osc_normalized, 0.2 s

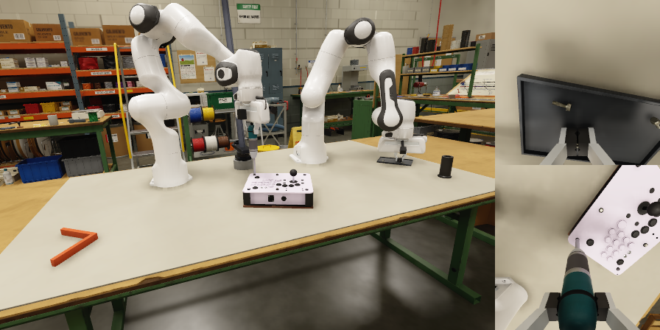R 297 -47 998, 0 0 -100, 98 17 0, 34. L 280 710 776, 0 0 -100, -66 -75 0, 2. Camera 1278 -384 1172, -91 29 -29, 32 95 -5

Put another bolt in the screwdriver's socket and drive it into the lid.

[0.001, -0.007, -0.002, 0.000, 0.000, 0.000, 1.00, 0.000, 0.000, 0.000, 0.000, 0.000, 0.000, 1.00]
